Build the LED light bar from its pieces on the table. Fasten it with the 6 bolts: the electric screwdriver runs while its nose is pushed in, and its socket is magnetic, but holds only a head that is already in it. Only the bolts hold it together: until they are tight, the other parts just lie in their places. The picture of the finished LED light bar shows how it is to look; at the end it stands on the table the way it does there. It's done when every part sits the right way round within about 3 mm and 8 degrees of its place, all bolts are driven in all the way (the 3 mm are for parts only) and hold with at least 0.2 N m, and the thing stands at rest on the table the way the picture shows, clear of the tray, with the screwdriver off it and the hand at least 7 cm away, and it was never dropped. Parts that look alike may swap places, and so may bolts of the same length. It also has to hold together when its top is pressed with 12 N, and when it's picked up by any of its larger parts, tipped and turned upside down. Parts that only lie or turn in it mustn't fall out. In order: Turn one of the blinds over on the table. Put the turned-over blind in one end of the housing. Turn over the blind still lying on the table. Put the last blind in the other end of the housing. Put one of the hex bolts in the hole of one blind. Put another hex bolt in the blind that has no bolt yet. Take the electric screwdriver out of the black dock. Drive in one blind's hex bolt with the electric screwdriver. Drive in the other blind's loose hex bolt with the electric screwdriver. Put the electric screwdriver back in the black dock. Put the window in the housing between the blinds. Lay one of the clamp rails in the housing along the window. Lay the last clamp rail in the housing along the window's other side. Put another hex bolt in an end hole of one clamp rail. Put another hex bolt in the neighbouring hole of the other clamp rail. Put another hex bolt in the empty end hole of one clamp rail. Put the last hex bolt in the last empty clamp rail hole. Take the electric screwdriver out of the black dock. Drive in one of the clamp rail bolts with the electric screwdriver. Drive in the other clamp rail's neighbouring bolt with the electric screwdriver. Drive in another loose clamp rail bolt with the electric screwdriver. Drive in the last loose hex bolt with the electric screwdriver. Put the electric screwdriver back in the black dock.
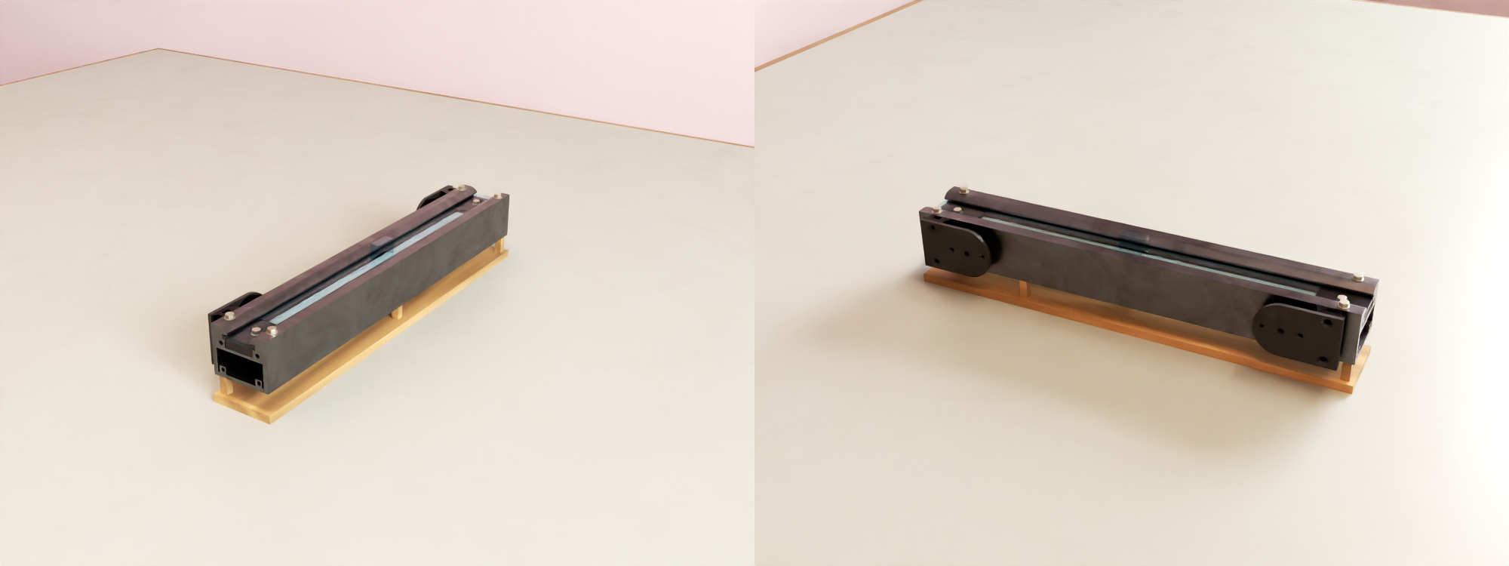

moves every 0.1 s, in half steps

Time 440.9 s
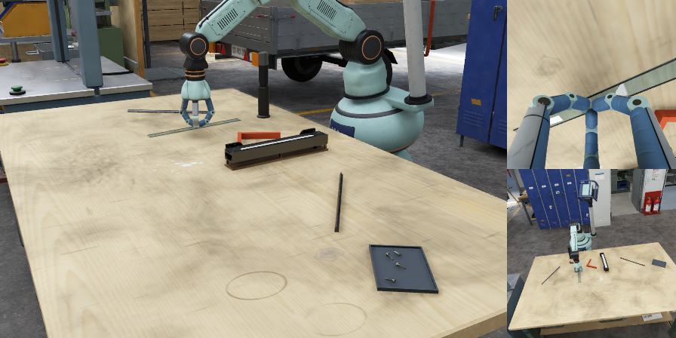C520 R455614659500600500588500452006t500489633i508505632m489507633e523508692

hold
hold
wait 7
R508496494
R517494488
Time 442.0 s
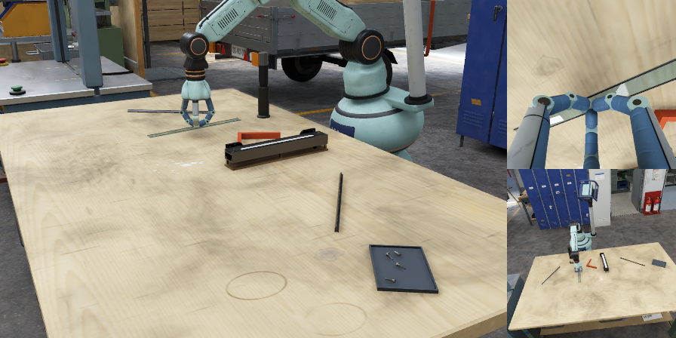C520 R456614659500600500588500452006t500489633i508505632m489507633e524508692

R525490478
R535486470
R546482460
R556480454
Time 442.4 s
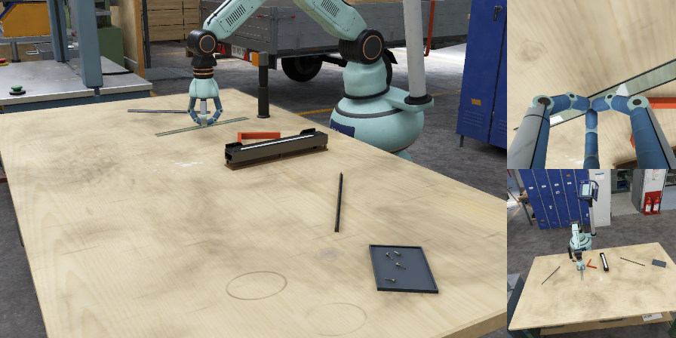C520 R464611653499600499588500452006t500489633i508505632m489507633e528503690

R561480445500498500500
R563478440
R568478440
R569480442i499499500
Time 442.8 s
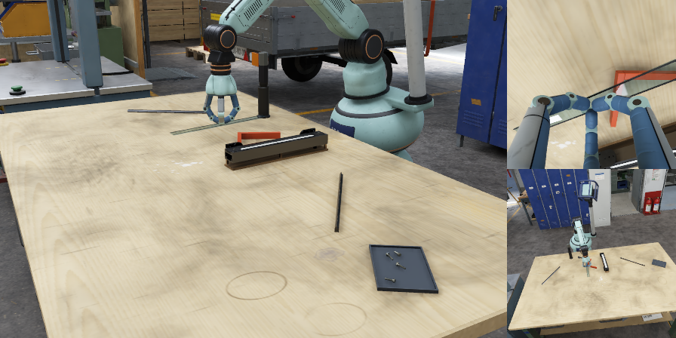C520 R476607642499600500588501452006t500489633i508505632m489506633e536498686

R571480441
R573482438
R574484435499498498500
R574484433
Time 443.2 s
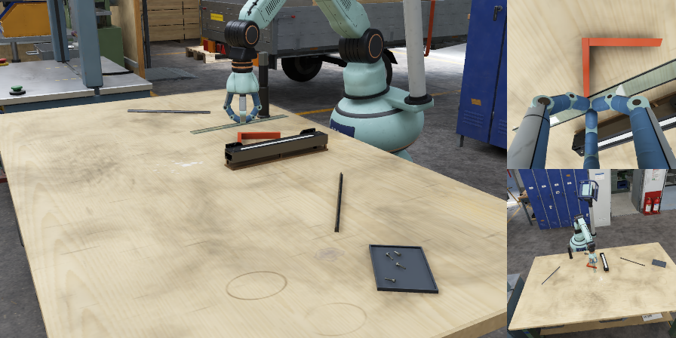C520 R494603627499600499588500453006t500489633i508505633m489506633e544494682

R570488435
R567492438i499499499
R561498443
R553502451
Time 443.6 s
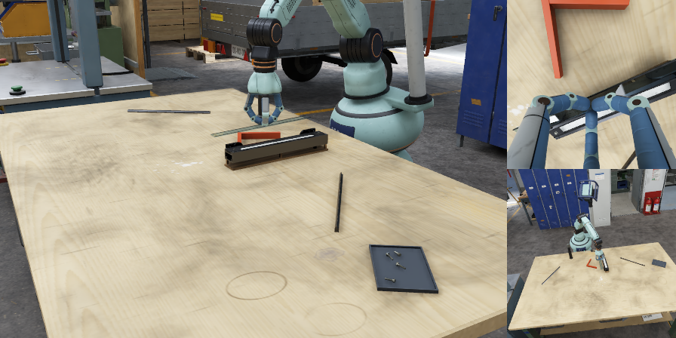C520 R509601613500600499588500453006t500489633i508505633m489506633e549494676

R543504459
R538504466
R527506477
R516508487500498500500
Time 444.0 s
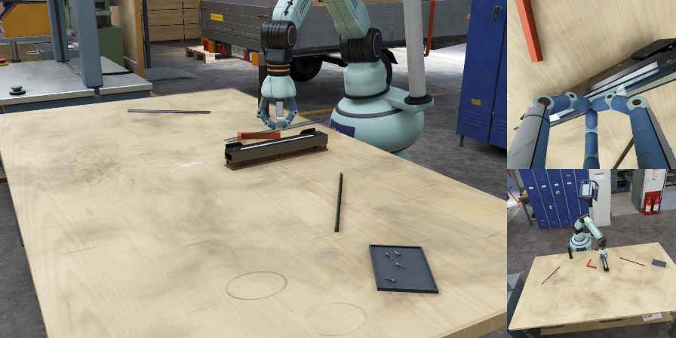C520 R517602606500600499588500453006t500489633i508505633m489506633e552496672

R508504494
hold
R500500500
hold
hold
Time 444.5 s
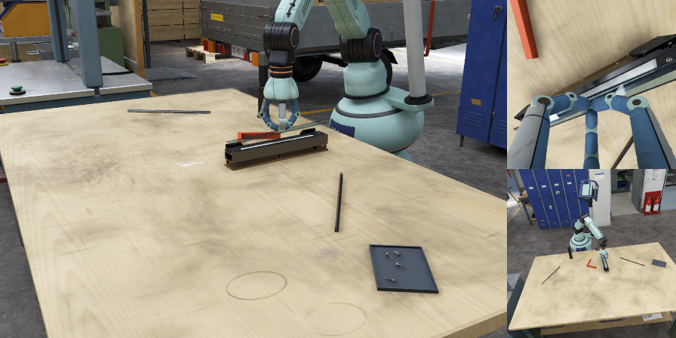C520 R518602605500600499589500454006t500489633i508505633m489506633e552496672

hold
hold
hold
hold
hold
hold
hold
hold
hold
hold
hold
hold
hold
hold
hold
hold
hold
hold
hold
hold
Rt500503498
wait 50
Ri500499500
